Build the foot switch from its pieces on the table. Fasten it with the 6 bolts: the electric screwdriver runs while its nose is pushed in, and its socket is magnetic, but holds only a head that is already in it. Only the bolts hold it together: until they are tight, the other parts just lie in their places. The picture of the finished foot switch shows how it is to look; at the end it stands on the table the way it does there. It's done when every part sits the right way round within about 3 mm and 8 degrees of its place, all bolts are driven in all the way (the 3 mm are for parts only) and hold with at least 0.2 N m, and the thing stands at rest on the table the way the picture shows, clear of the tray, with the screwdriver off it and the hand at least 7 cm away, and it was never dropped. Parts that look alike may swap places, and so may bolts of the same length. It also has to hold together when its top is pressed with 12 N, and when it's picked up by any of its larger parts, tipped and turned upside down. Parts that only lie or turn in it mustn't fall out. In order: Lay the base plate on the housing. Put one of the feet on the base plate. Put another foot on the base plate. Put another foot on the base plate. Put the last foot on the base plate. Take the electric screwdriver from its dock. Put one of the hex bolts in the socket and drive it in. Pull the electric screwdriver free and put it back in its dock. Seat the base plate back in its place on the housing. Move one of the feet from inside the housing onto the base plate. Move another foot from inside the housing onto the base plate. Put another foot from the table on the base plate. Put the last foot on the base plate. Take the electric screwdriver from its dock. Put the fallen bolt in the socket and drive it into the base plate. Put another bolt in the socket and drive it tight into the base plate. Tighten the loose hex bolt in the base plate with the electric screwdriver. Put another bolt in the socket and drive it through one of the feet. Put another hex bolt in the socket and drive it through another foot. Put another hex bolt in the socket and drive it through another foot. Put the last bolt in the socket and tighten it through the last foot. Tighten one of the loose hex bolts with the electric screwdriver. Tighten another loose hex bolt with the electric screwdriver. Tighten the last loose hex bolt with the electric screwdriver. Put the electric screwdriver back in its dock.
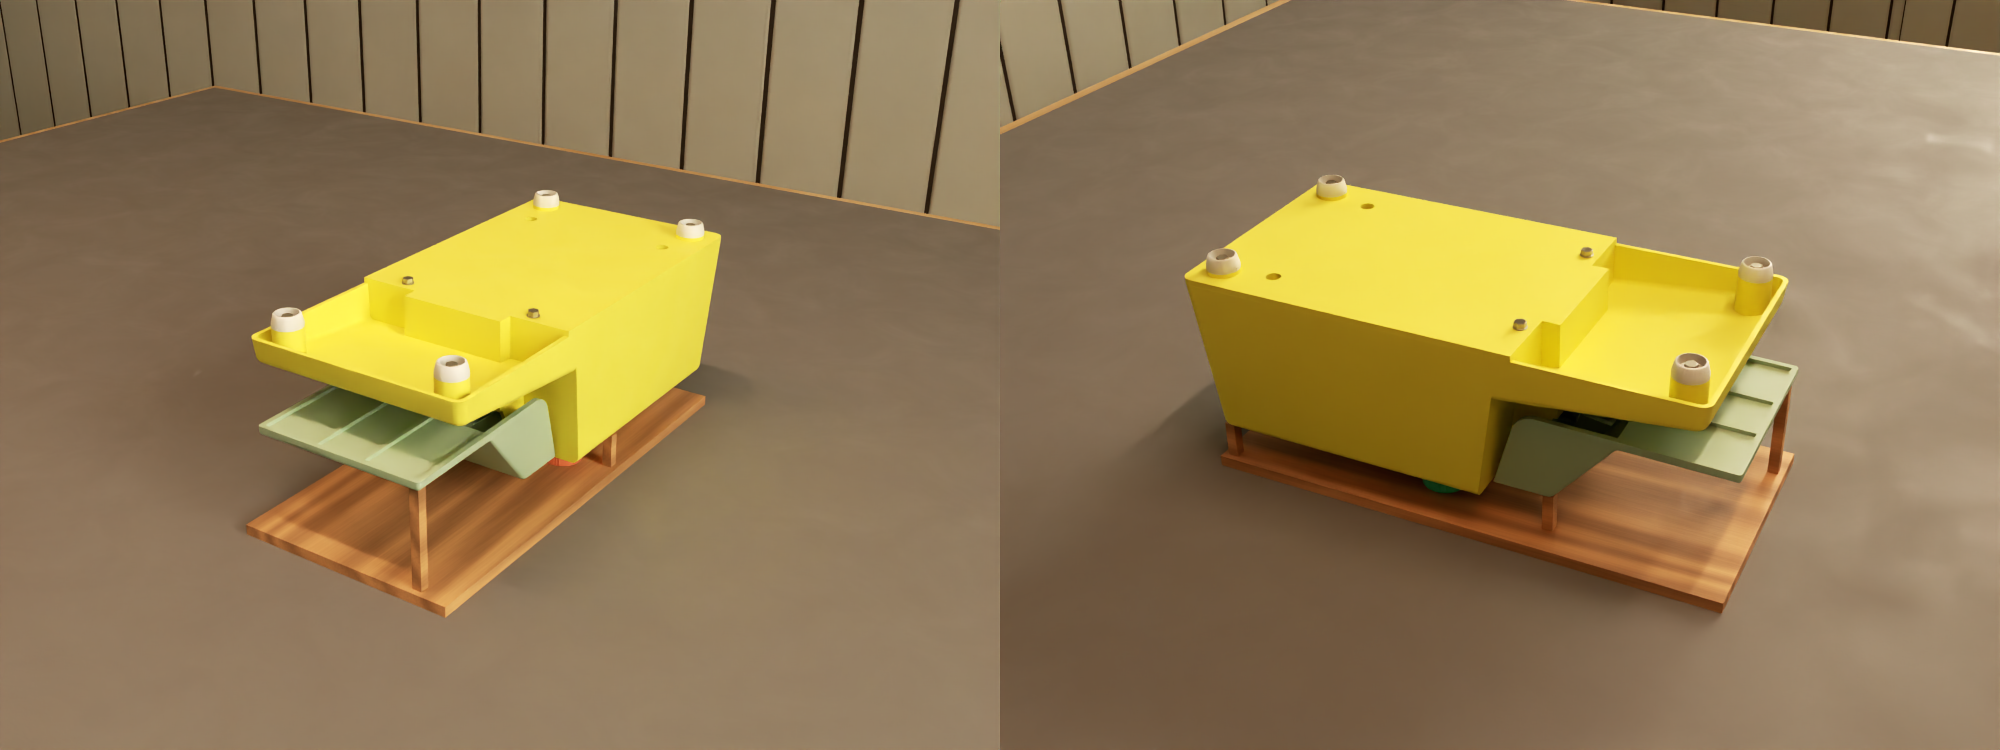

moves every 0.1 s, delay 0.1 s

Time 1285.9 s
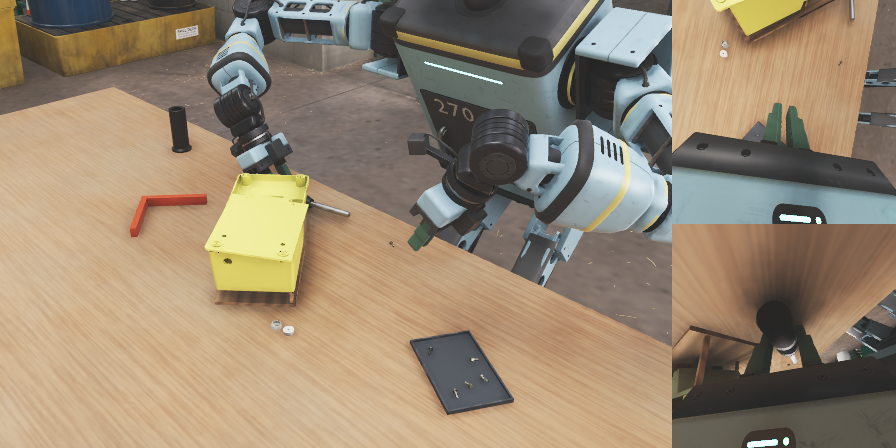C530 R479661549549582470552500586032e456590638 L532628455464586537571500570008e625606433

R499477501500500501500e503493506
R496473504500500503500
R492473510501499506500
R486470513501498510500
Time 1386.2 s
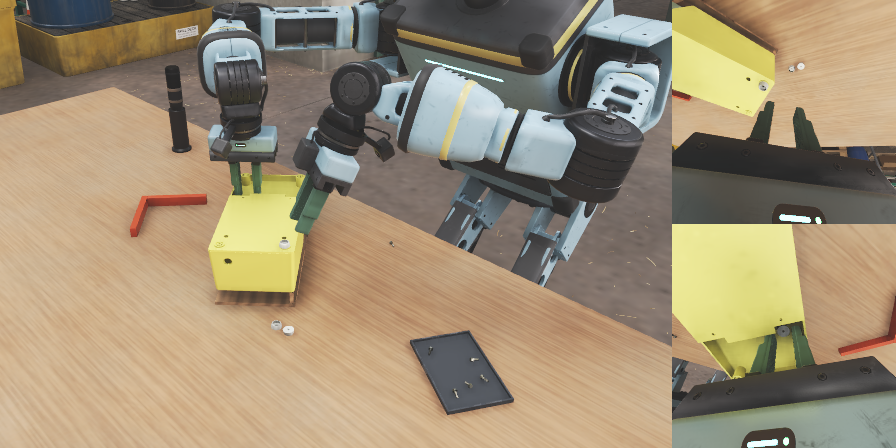C530 R462640513500600509400500505023e452584585 L488622457460591489525500403028e583587441

R500502500
R500501500
hold
R500500500500500500495
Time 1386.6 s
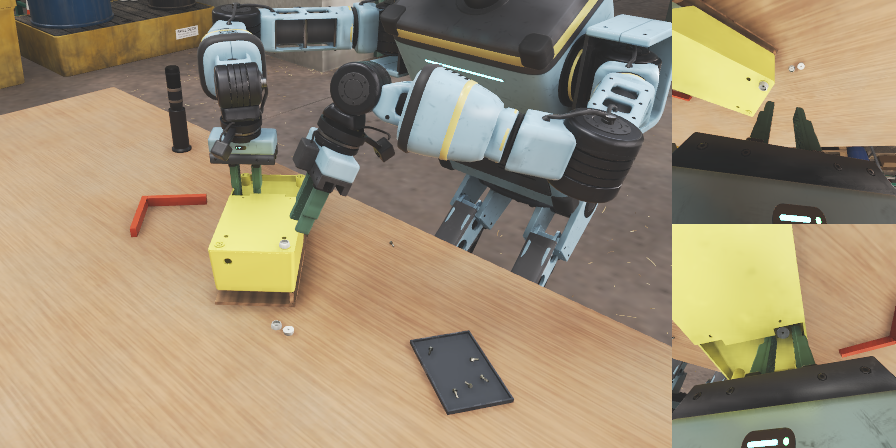C530 R462641513500600509400500505023e452584585 L488622457460591489525500403028e583587441

hold
R500500500500500500495
R500500500500500500495
hold
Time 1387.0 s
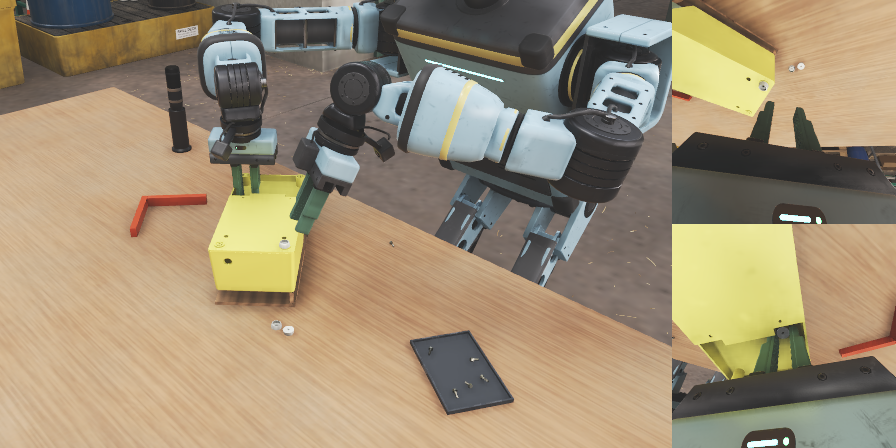C530 R462641513500600509400500505016e452584585 L488622457460591489525500403028e583587441

hold
R500500500500500500495
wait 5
R500499500
R500498500
R500496500
R500492500
R500488500e500491500
